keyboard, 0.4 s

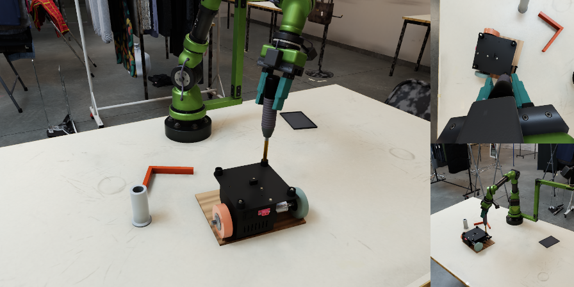R 131 288 720, -23 94 -26, -70 2 71, 38. Camera 557, 1 49 87, 100 -2 0

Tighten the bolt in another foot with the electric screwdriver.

> x10
